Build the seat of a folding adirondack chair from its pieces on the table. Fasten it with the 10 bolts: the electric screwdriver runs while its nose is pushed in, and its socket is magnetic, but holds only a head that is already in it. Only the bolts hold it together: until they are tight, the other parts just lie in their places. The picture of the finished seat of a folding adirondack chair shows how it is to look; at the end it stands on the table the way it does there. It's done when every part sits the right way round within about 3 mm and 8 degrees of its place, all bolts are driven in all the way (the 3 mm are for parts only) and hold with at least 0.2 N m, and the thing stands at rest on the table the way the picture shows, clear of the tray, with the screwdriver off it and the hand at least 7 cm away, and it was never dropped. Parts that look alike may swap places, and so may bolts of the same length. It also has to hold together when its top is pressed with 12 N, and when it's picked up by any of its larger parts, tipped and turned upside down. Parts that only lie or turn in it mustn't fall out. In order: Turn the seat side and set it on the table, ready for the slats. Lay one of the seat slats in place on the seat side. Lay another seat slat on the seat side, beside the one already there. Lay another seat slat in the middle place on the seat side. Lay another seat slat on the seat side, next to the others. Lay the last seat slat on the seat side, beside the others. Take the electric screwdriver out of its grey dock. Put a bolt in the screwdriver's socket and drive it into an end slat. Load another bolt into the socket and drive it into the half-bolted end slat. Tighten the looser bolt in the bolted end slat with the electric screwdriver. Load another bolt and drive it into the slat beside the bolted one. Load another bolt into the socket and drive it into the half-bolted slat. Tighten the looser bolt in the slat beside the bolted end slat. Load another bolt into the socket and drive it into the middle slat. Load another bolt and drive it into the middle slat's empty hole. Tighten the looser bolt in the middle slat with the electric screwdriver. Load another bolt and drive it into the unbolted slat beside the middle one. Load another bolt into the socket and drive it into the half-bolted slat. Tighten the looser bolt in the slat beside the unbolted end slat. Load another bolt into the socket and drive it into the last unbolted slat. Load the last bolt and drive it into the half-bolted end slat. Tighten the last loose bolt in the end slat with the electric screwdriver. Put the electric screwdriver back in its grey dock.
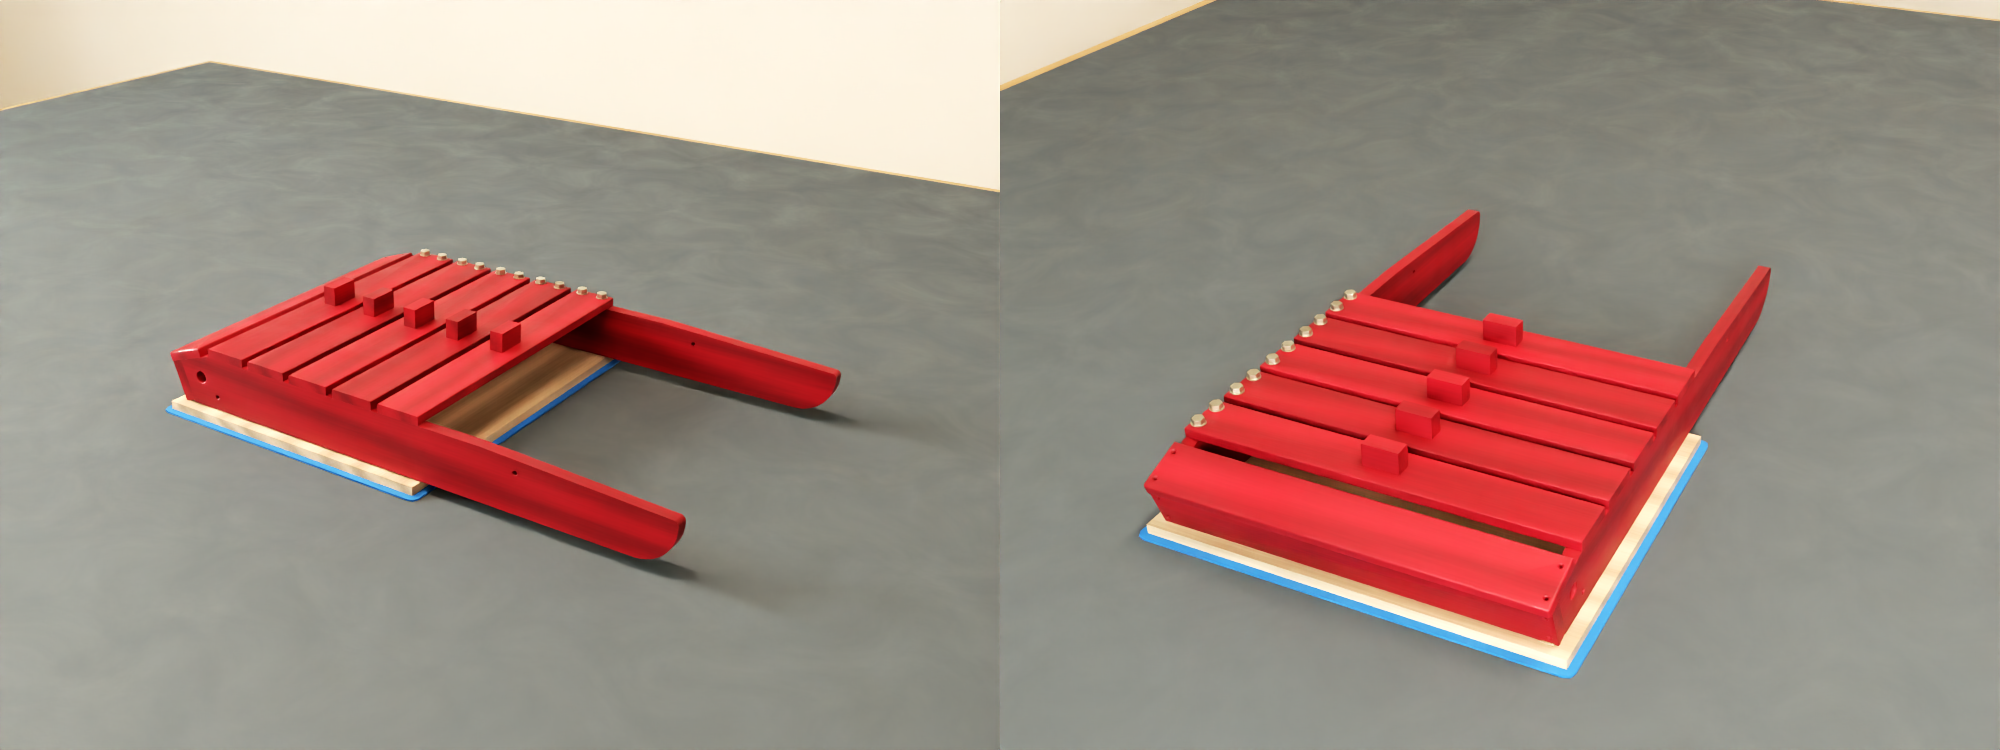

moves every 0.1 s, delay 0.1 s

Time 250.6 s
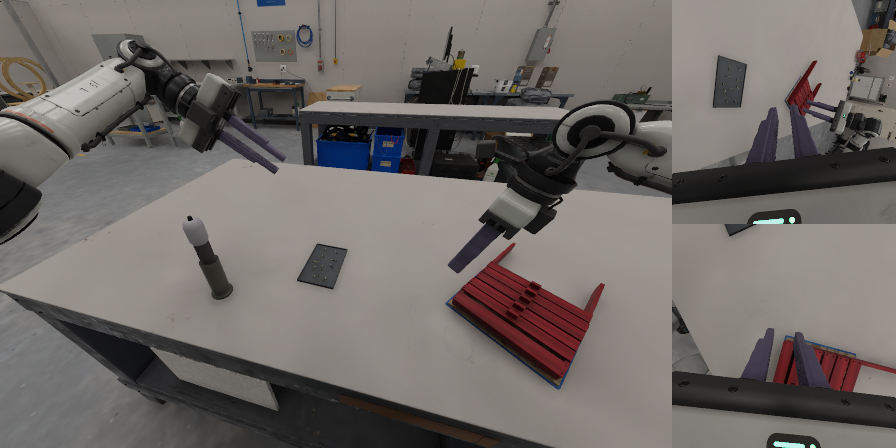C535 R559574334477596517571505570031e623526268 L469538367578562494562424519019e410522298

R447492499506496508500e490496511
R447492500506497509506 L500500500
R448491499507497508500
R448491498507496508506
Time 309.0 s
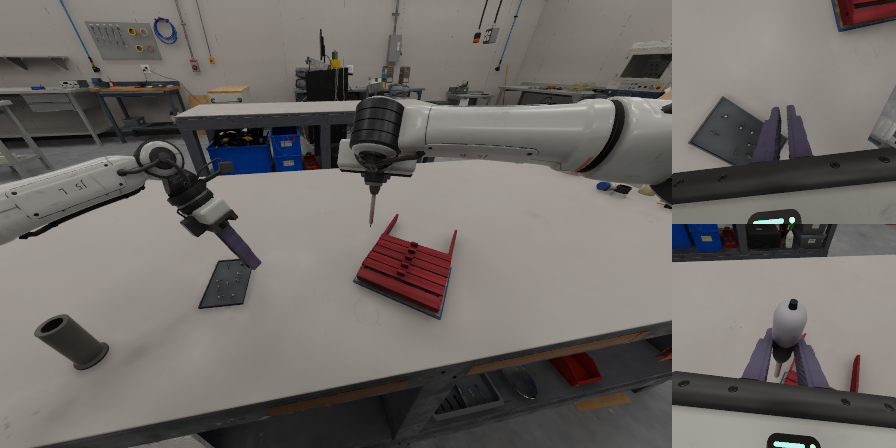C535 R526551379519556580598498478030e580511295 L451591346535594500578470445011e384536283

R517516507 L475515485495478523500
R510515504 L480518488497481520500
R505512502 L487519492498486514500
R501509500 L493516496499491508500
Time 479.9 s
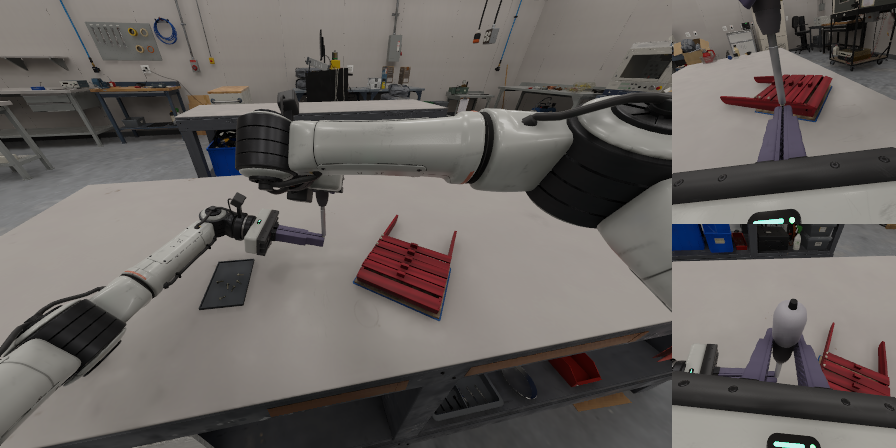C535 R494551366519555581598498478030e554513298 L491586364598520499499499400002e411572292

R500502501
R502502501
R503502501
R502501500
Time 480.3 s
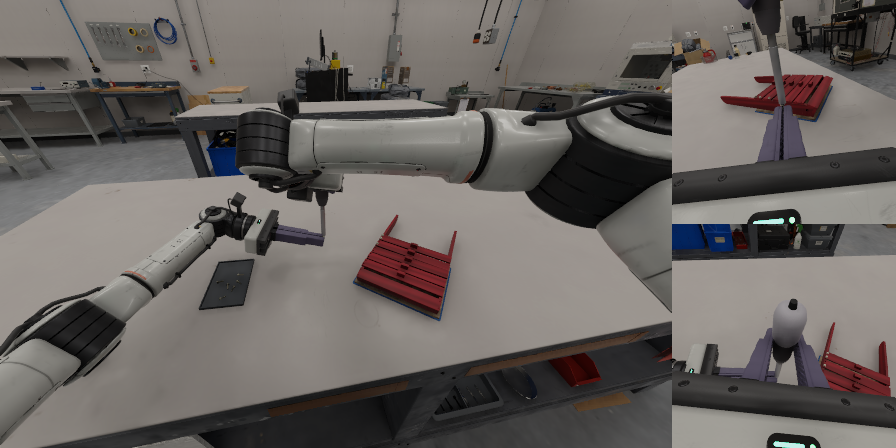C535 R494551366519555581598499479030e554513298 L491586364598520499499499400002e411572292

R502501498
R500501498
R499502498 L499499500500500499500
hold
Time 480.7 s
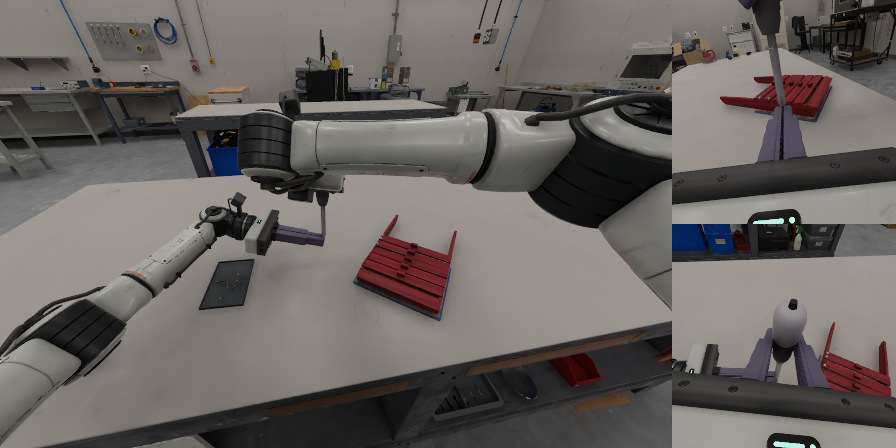C535 R494551366518555582598499479030e555513298 L491586364598520499499499400002e411572292

hold
L500498501
hold
hold
hold
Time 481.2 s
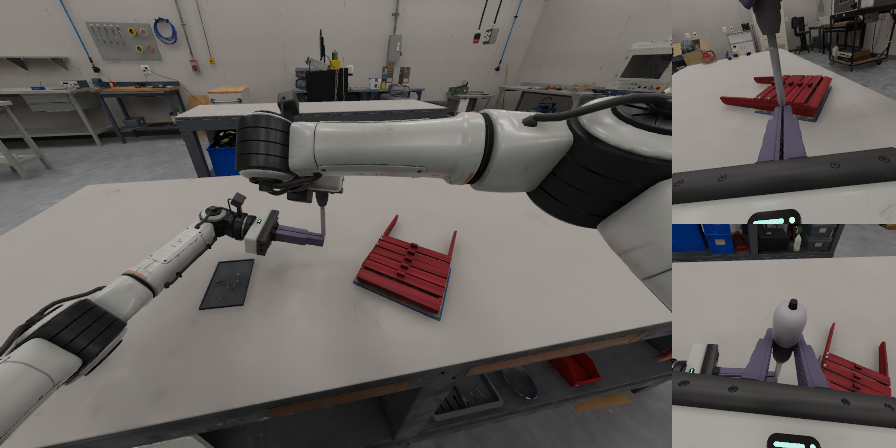C535 R494551366519554582598499478030e555513298 L491586364598520499499499400002e412571292

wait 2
R500503500
R499505501
R499507500
R499508499
hold
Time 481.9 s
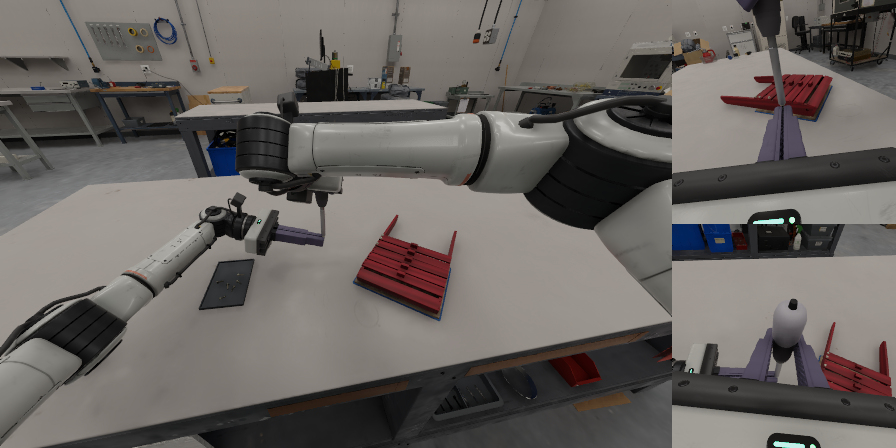C535 R493551366519555581598498478030e554513298 L491586364598520499499499400001e412571292

hold
hold
hold
R500503500
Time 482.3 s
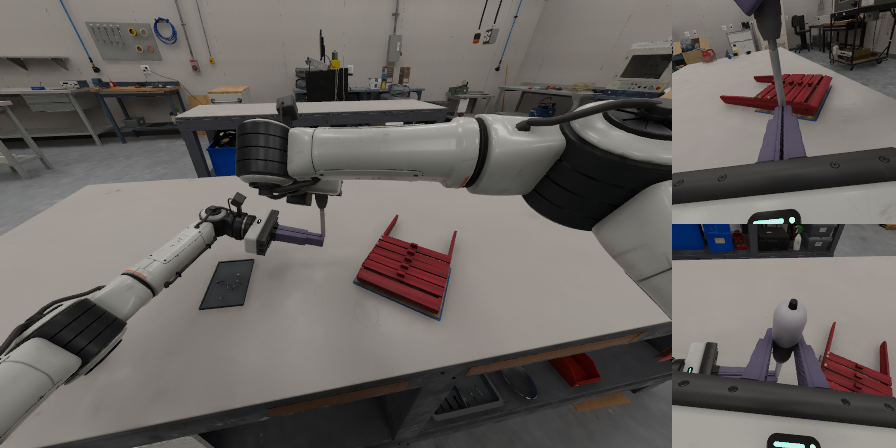C535 R493552366519555582598498479030e554514298 L491586364598520499499499400002e411571292

R500501500
R500500500
R500500500
R500500500
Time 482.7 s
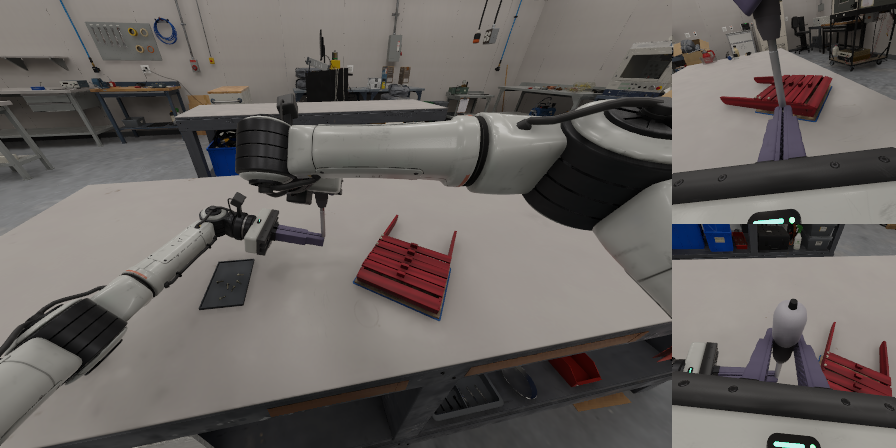C535 R493552366519555581598498479030e554514298 L491586364598520499499499400001e412571292

hold
hold
hold
hold
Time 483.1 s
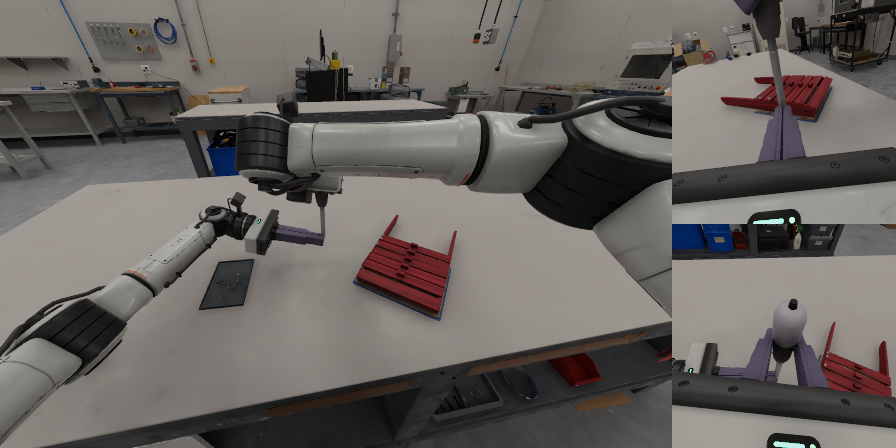C535 R493551366519555581598498478030e554513298 L491586364598520499499499400000e412571292

hold
hold
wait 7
L500499500500500500517
hold
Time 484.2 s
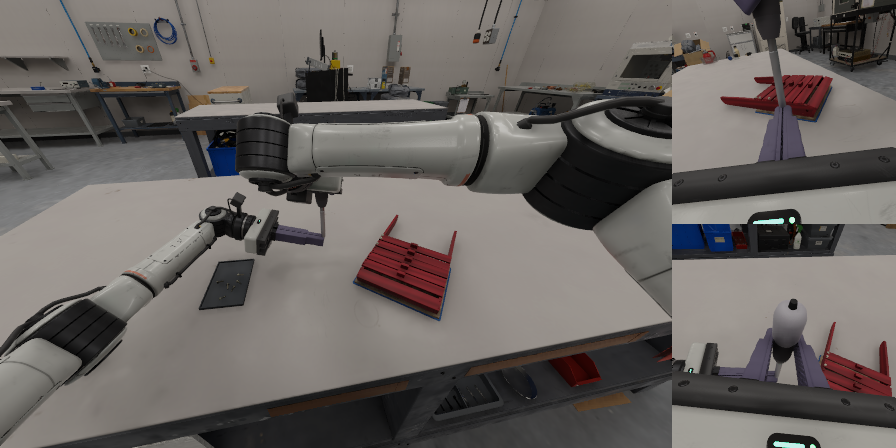C535 R493552366519555581598498478030e554514298 L491586364598520499499499400000e412571292

hold
hold
hold
R500496500 L500502499
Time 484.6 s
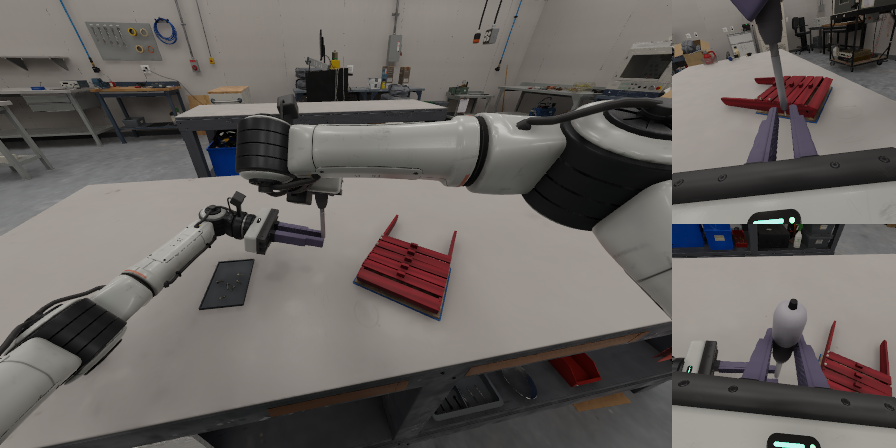C535 R493552366519556581598498479030e554514298 L491585364598520499499499400018e411571292

R500494500
R503491501500498500500
R506488502498496500500
R512488504496489500500 L499500500
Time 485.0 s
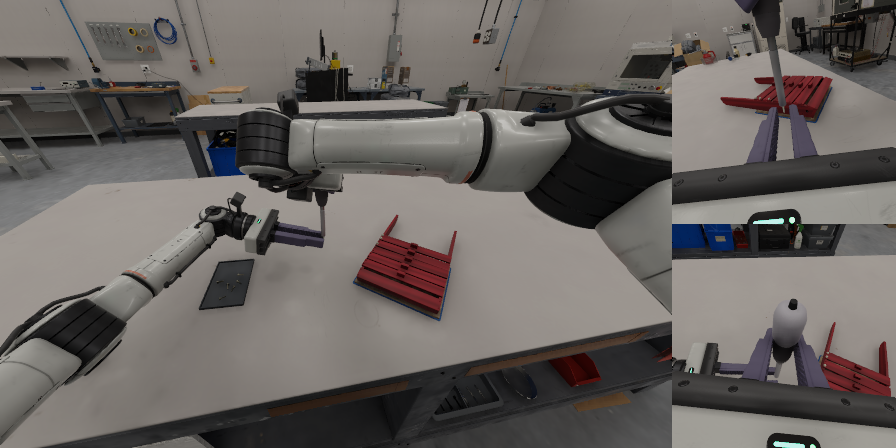C535 R494550366518556581598498480030e555513298 L491585364598519499499499400018e412571292

R519492507493480499500 L498499500
R525498508492472499500 L498497499502500501500
R526502508492467499500 L498493497506500503500e488496496
R524504507493465499500 L504492494512500506500
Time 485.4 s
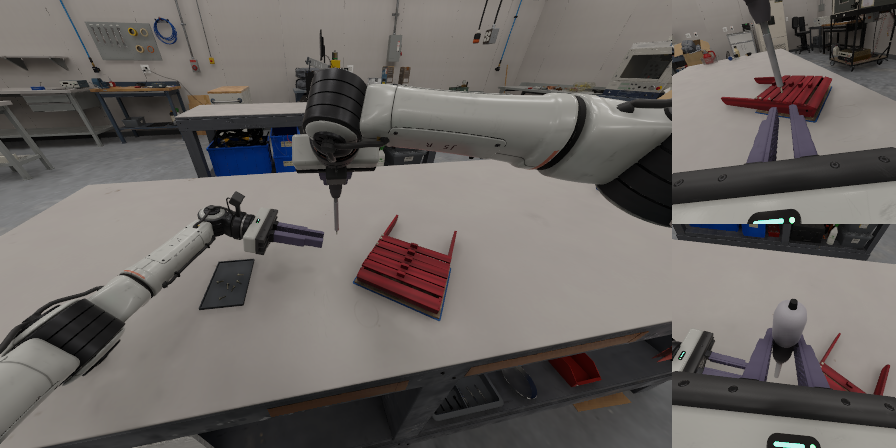C535 R502547370496563577600496508030e575513297 L491585364598520499499500400018e411571292

R522504506495465500500 L513493492519499510500
R522504505498467502500 L520496492524500513500
R522504505500468503500 L522498493526502514500
R521505505502468504500 L523499495527503515503
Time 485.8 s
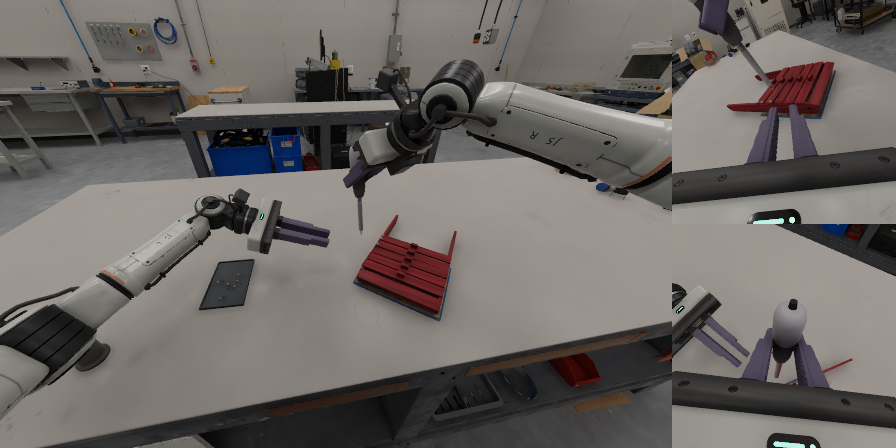C535 R513549374459569560582499557030e597523291 L496582361594534507497526404018e403570289

R520507504504468505500 L522500495527504516500
R521509503505469505500e495530505 L522500495527505517500
R519513502505472506500 L522500495528507518500e504483509
R515517501505476506500 L522500495528509519505
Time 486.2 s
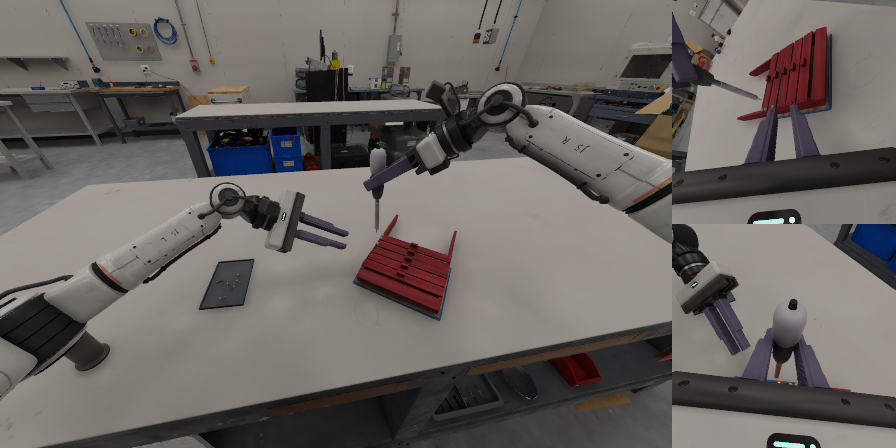C535 R523552377430562536546501589030e600535291 L506581358584551519481561423021e402564291

R509515500504485504500 L522498496529510519500
R504515500502492502500 L522500495528511520500
R501508500 L522498496527512520500
R500504500 L523498496527512520500
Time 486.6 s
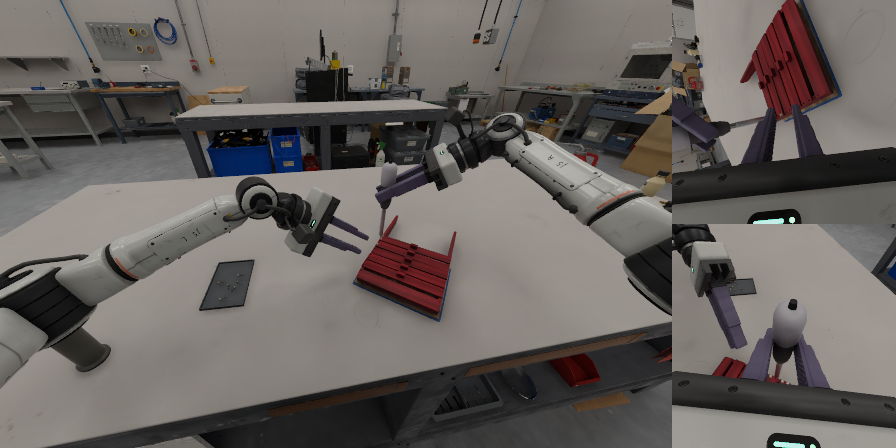C535 R528560378419555519522499597030e595541293 L517583355571563532451577460026e407557296

L524499496527513520500
L525498497526513521507
L526499498525513521500
L527500498525513522500
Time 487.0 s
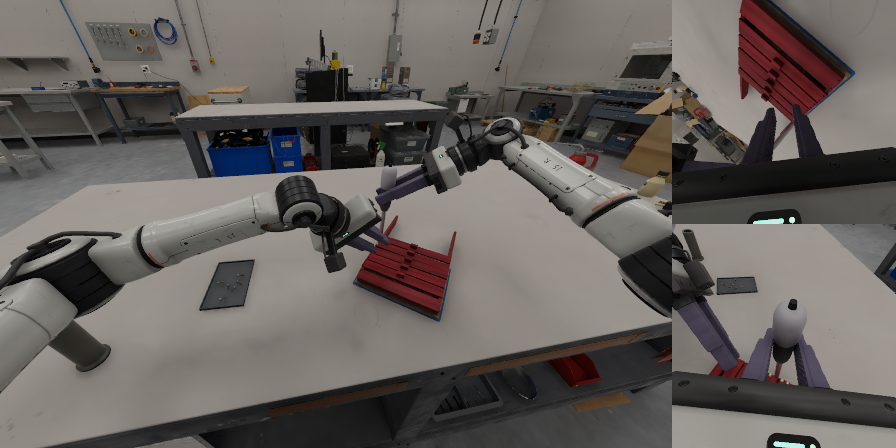C535 R528561378419555519522498598030e594542294 L527583354558567547424565503026e418550302

L528503499525513523500
L529505502524513523500
L526509506520511521500
L521513509516509517500
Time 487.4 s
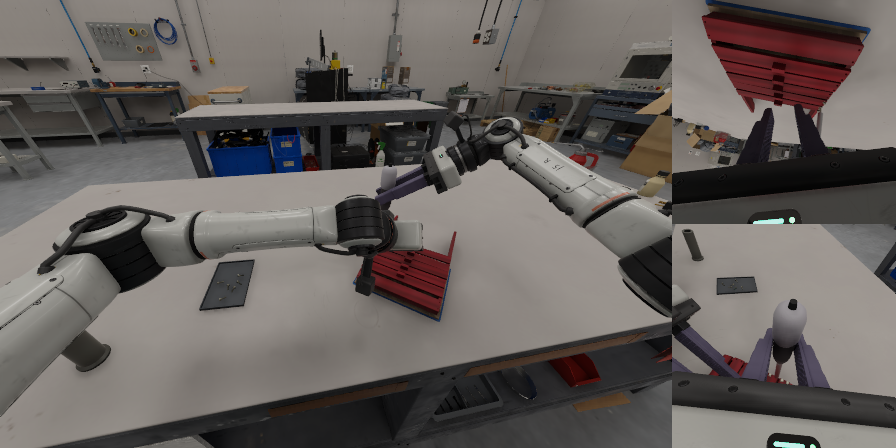C535 R528561378419555519522498598030e594542294 L538585354547565559412532535033e435542305

L515514510511506511500
L509513509506503506500
L505509506
L502505503
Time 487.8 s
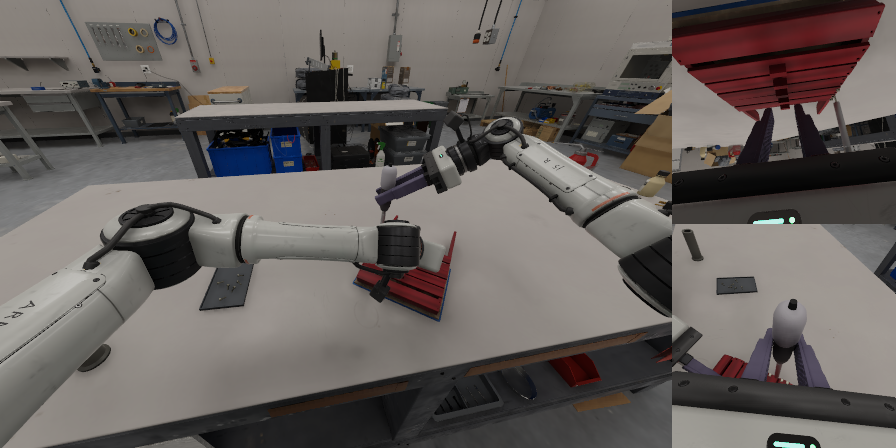C535 R528561378419555519522498598030e594542294 L546591358540561568413502549033e446541305

hold
L500501500
hold
hold
hold
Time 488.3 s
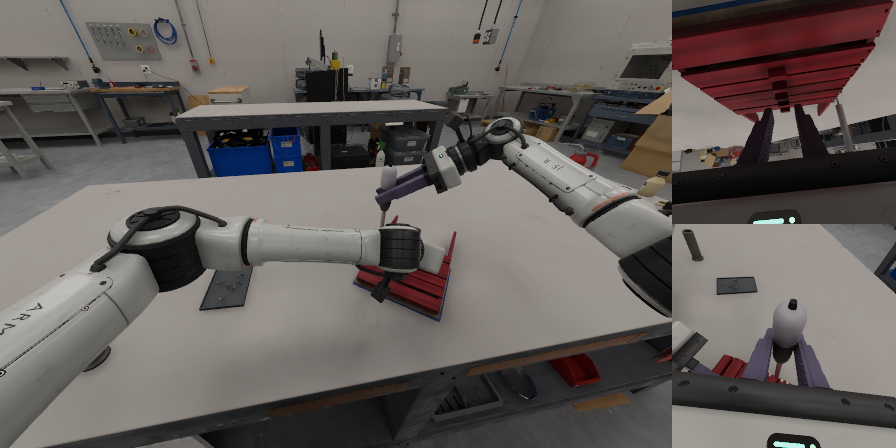C535 R528561378419555519522498598030e594542294 L547592359540561568413502549033e447542305

hold
hold
hold
hold
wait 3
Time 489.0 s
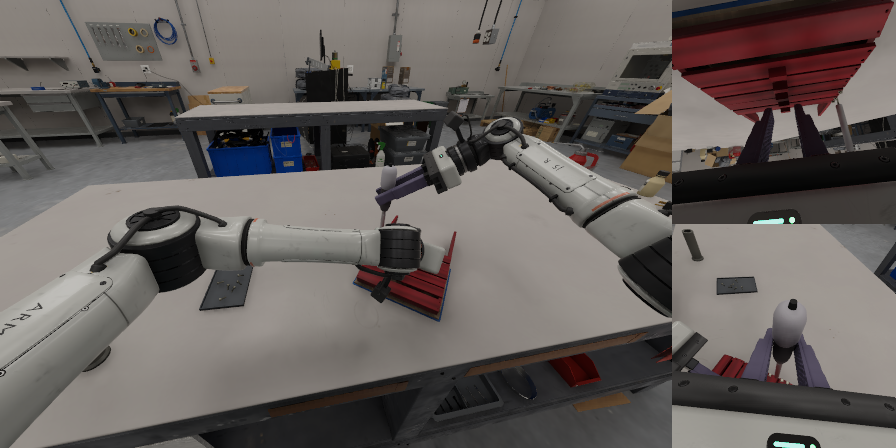C535 R528561378419555519522498598030e594542294 L547592359540561568413502549033e447542305

hold
hold
hold
hold
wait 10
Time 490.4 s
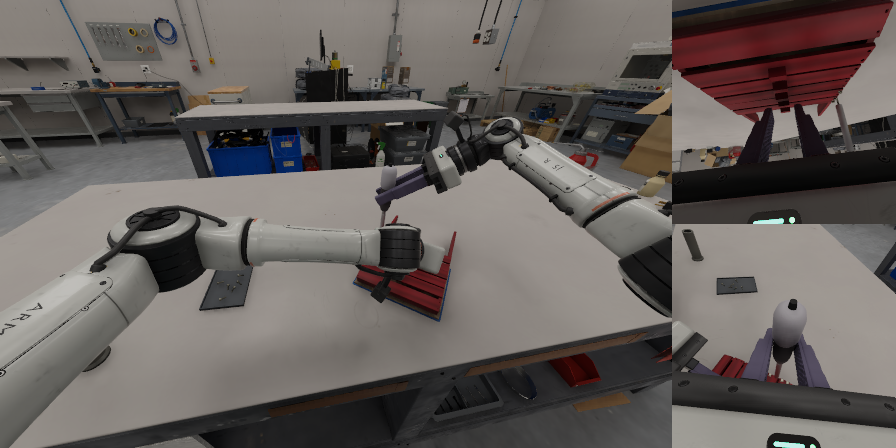C535 R528561378419555519522498598030e594542294 L547592359540561568413502549033e447542305

hold
hold
hold
hold
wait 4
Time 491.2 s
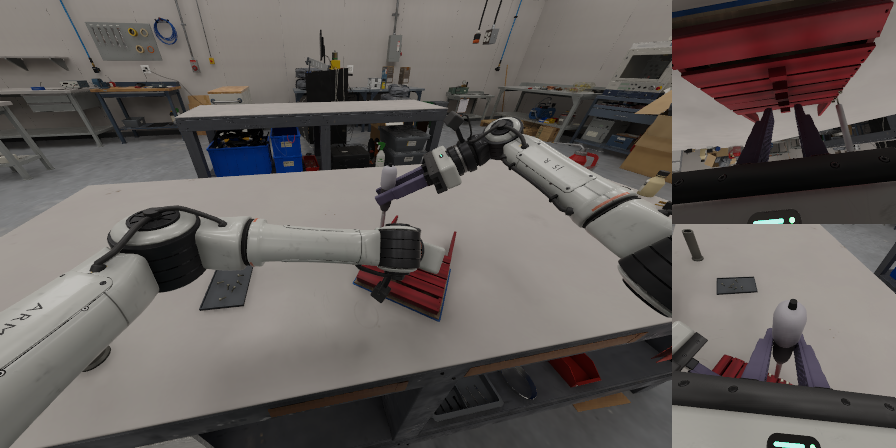C535 R528561378419555519522498598030e594542294 L547592359540561568413502549033e447542305

hold
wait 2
R500500499 L502503503
R499500499 L503506507
R499501500 L503507508
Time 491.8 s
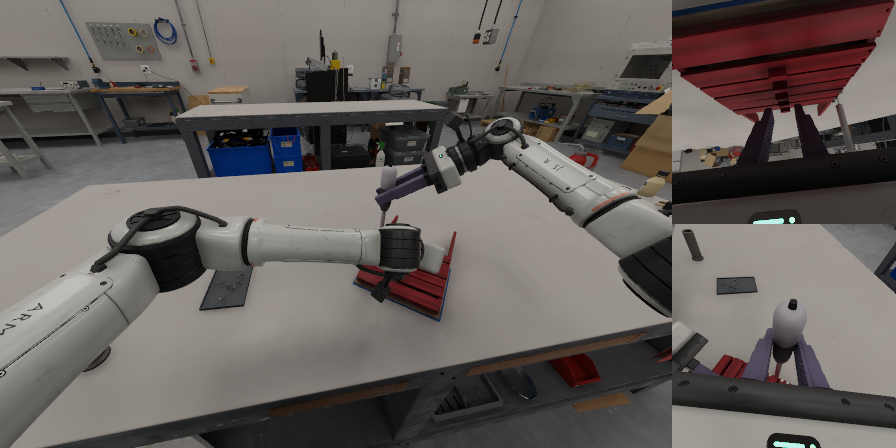C535 R528561378419555519522498598030e595542294 L547593360540561568413502549033e447542305

L503506506500501500500
R500500499 L503504504
R500500499 L503503503500500500468
R500502500 L502502502
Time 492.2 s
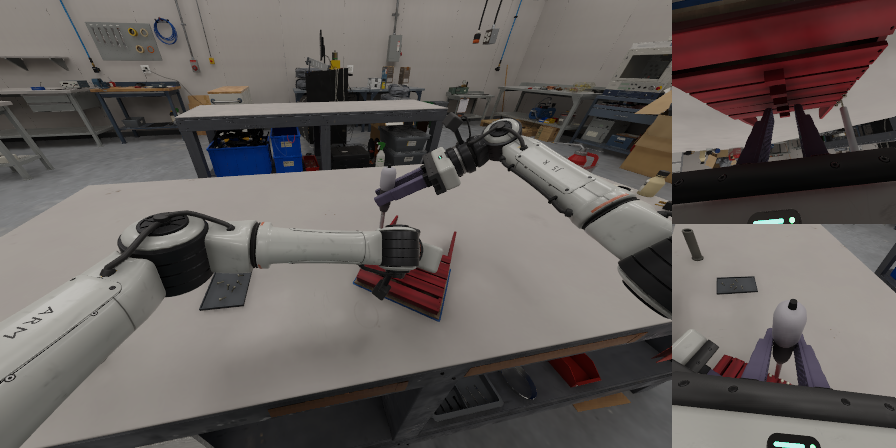C535 R527562378419555519522498598030e595542293 L548596363540561568413502550033e449544305

R499503500
R499502499
R499501499
hold
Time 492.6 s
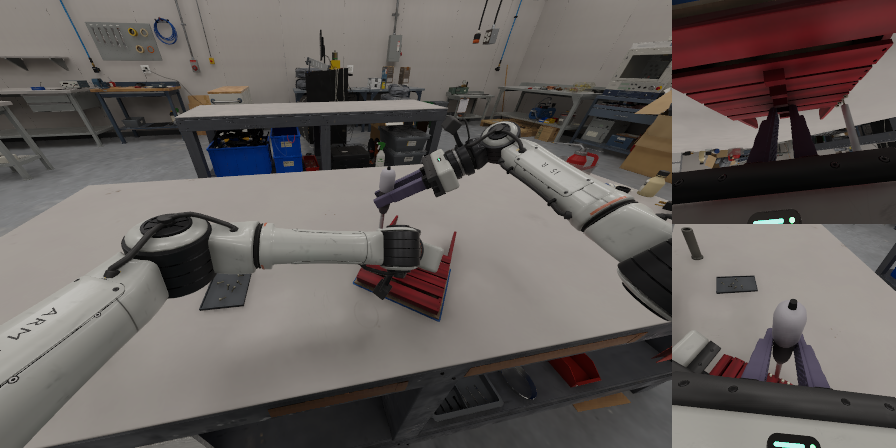C535 R527563378419555519522498598030e595543293 L549596363540561568413502550017e450544305

R499500499
R500499498
R502499498
R502499500
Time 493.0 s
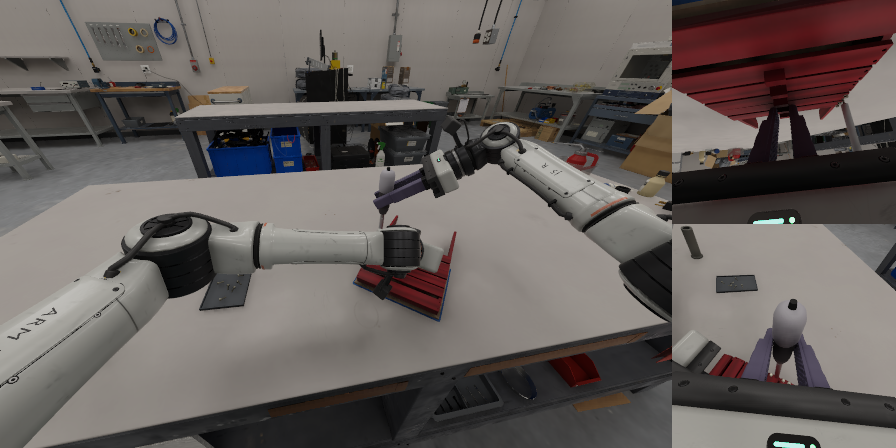C535 R527563378419556519522498598030e595543293 L549596363540561568413502550017e450544305

R502500501
R501500502
R500499503
R499499502
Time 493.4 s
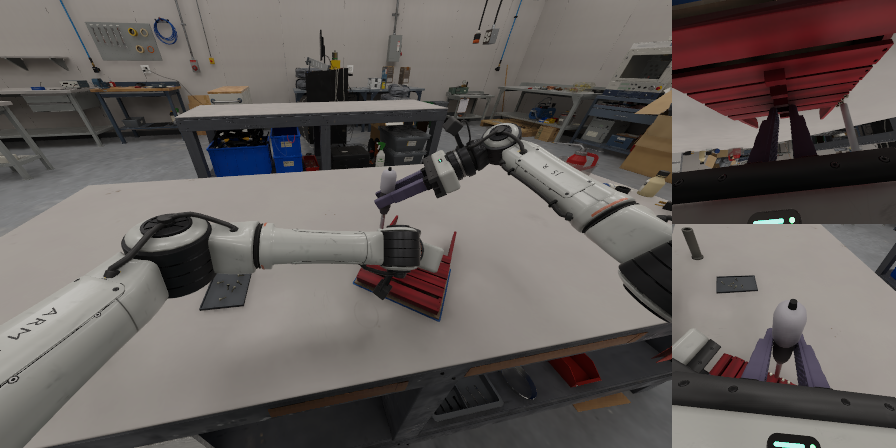C535 R527564378419555519522498598030e595543293 L549596363540561568413502550017e450544305

R498499500
R498499497
R499499496
R501499497
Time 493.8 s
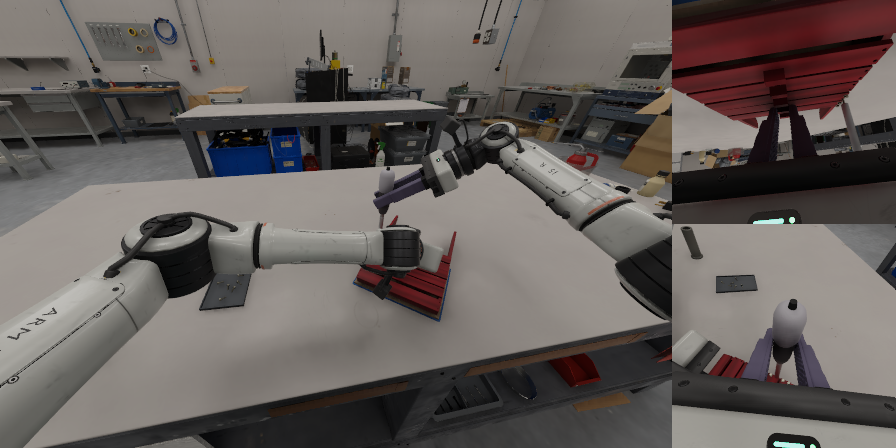C535 R527564378419556519522498598030e595543293 L549596363540561568413502550017e450544305

R503500498
R503500500
R502499503
R500499504
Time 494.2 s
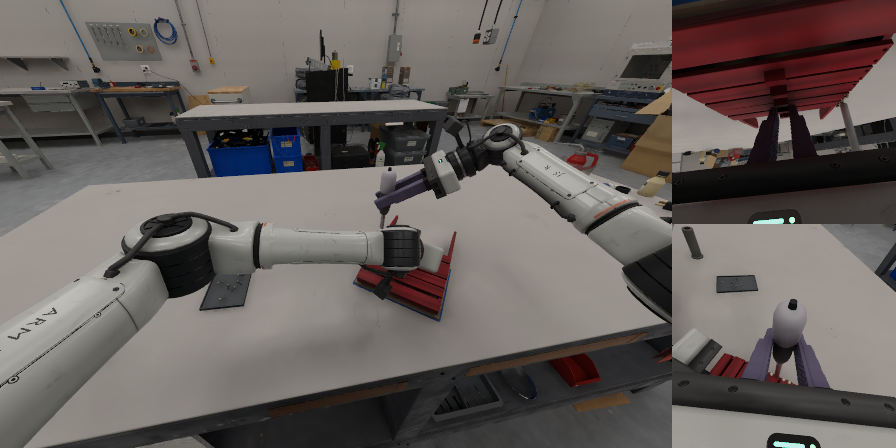C535 R527564378419555520522498598030e596544293 L549596363540561568413502550017e450544305

R499499503
R499500501
R499500498
hold
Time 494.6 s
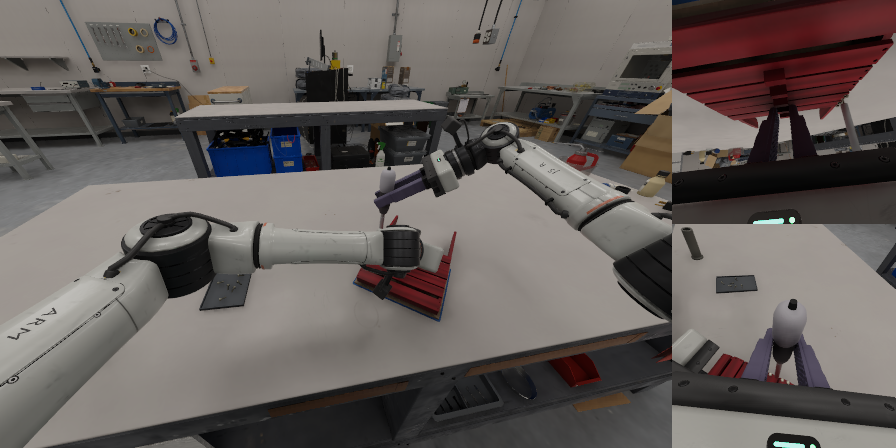C535 R527564379419555519522499598030e594543294 L549596363540561568413502550017e450544305

R500499499
hold
hold
hold
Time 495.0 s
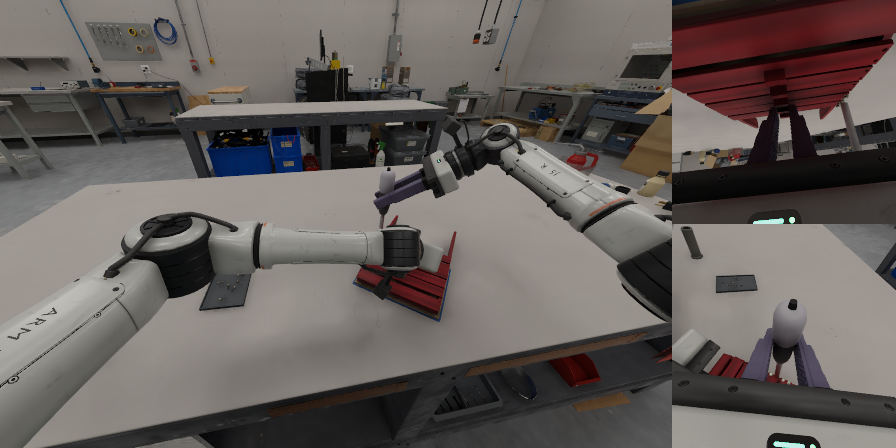C535 R527564378419555519522498598030e595543293 L549596363540561568413502550017e450544305

hold
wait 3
R500500500
R500502500
R500503500
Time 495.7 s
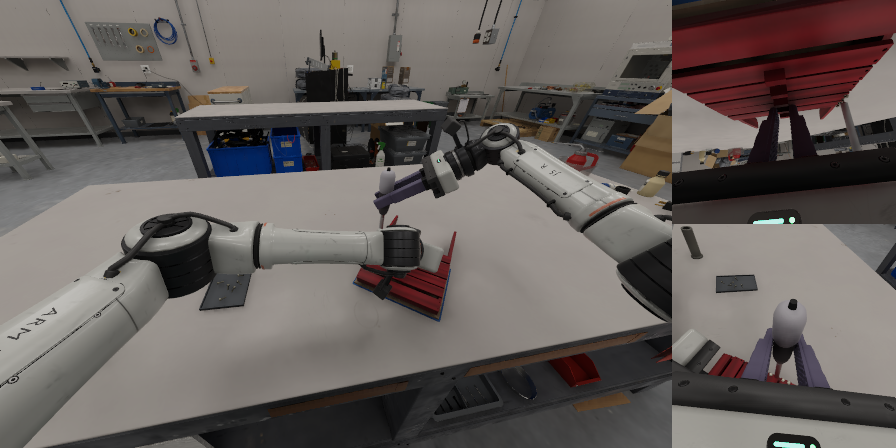C535 R527564378419556519522498598030e595543293 L549596363540561568413502550017e450544305

R500503500
hold
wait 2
R500502499
R501502500
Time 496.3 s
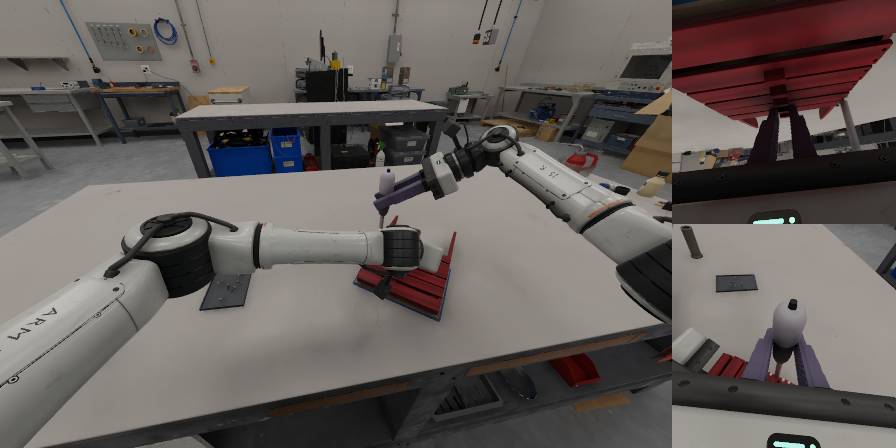C535 R527565378419555519522498598030e595544293 L549596363540561568413502550017e450544305

hold
hold
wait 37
R500504500
R500508500
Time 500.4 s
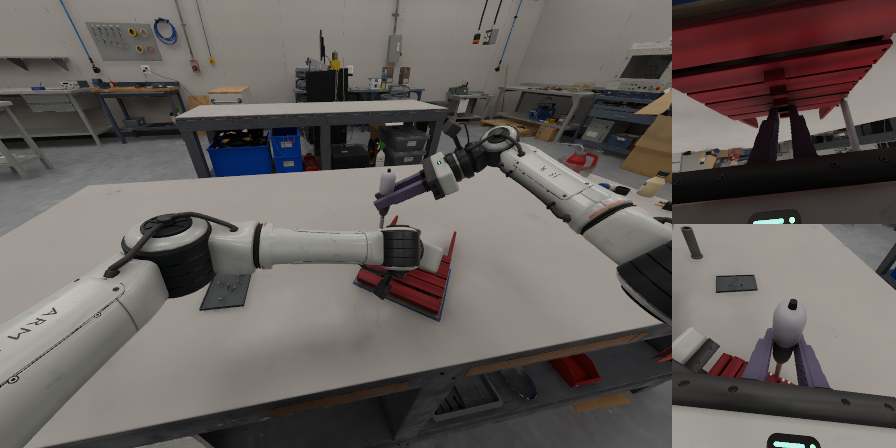C535 R527565378419555519522498598030e595544293 L549596363540561568413502550017e450544305

R500509500
R500508500
hold
hold
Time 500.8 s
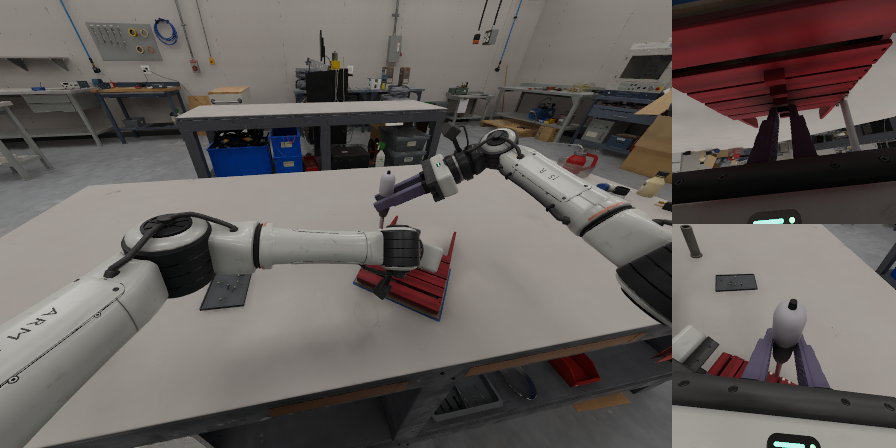C535 R527566378419555519522498598030e595545293 L549596364540561568413502550017e450544305

hold
hold
hold
hold
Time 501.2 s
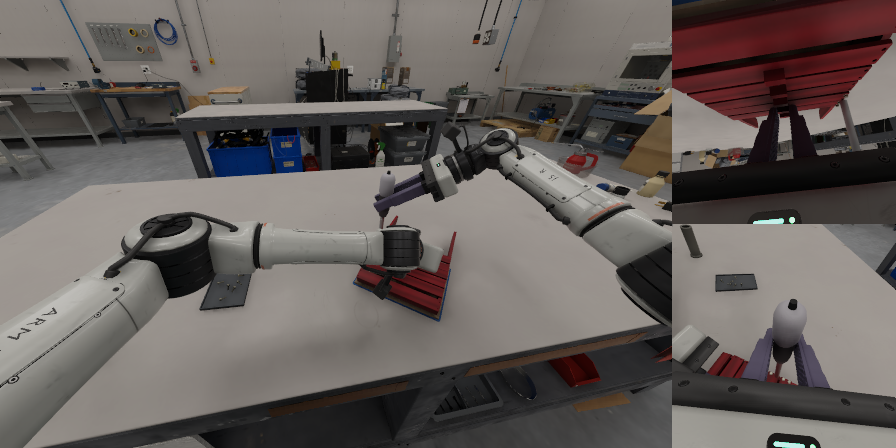C535 R527566378419555519522498598030e595545293 L549596364540561568413501550017e450544305

hold
hold
hold
L501500500
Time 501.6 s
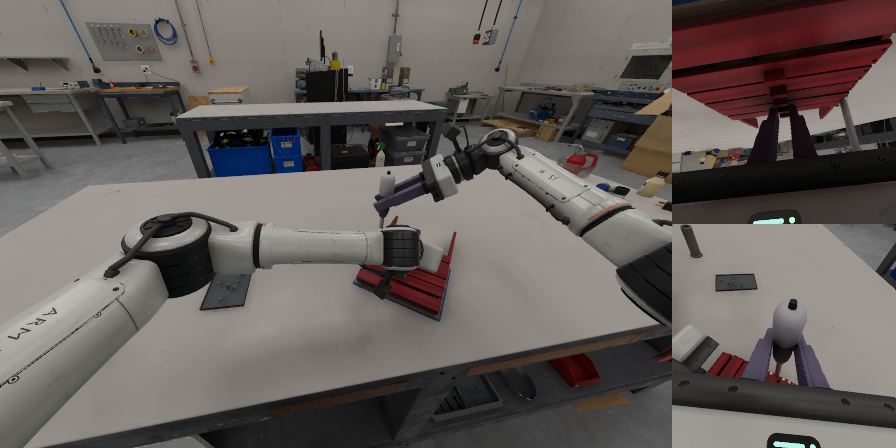C535 R527566378419555519522498598030e595545293 L549596364540561568413502550017e450544305

hold
R499507500 L502500500
hold
L502500500
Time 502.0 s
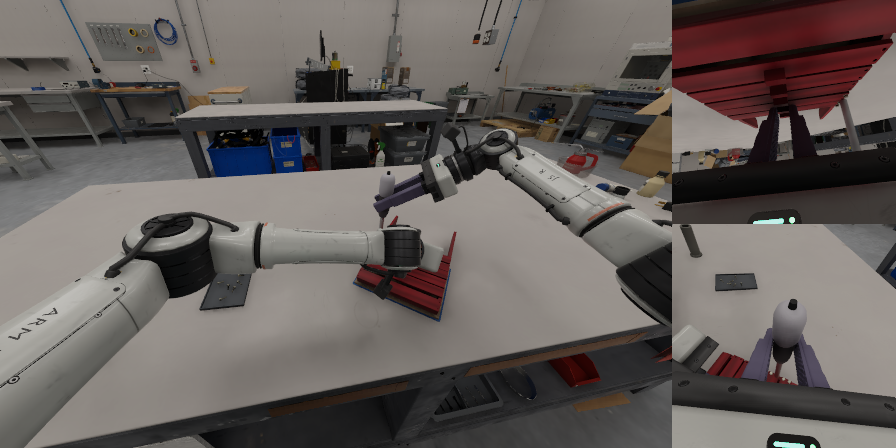C535 R527566378419555520522498598030e595545293 L549596364540561568413501549017e450544305

R500506501 L502500500
hold
hold
R500506500
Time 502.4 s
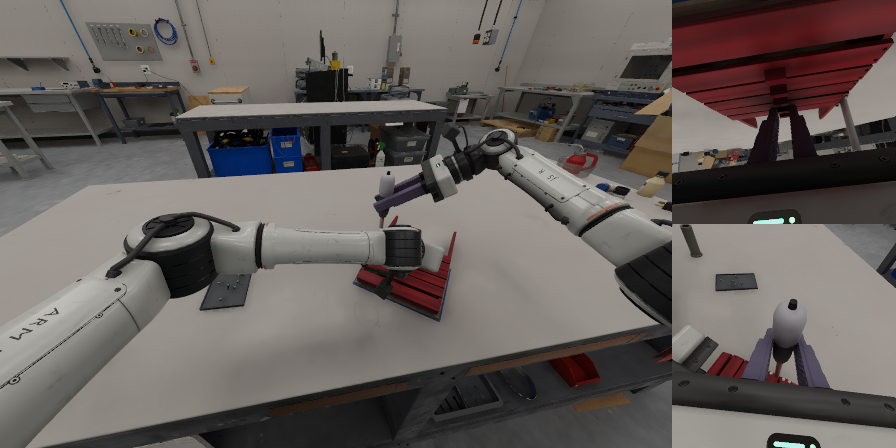C535 R527566378419555519522498598030e595545293 L549596364539561568413501549017e451544305

hold
R500507500
hold
hold
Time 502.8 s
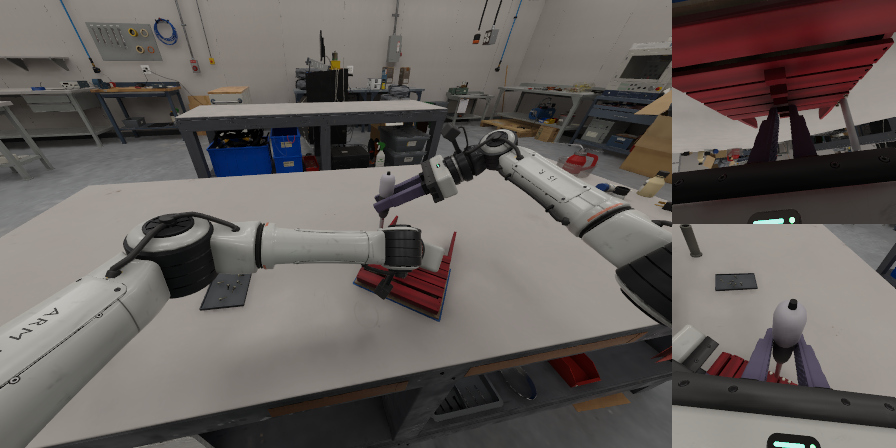C535 R527566378419555519522498598030e595545293 L549596364540561568413502549017e451544305

hold
hold
hold
hold
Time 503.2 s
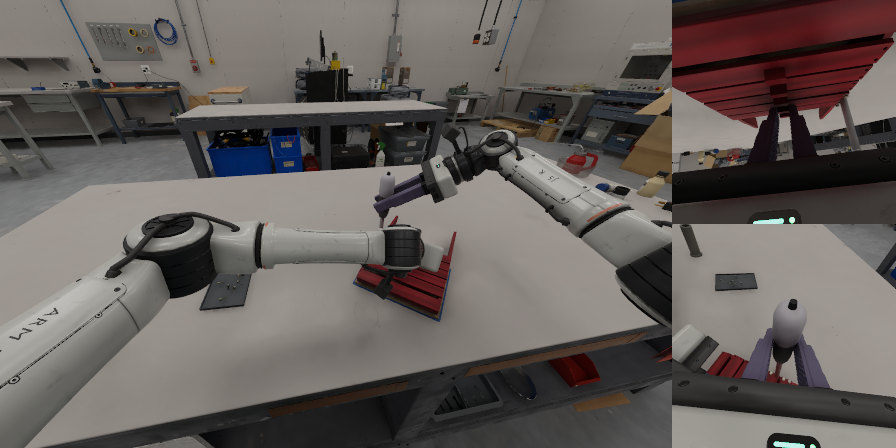C535 R527566378419555519522498598030e595545293 L549596364540561568413502549017e450544305

hold
hold
hold
R499507500
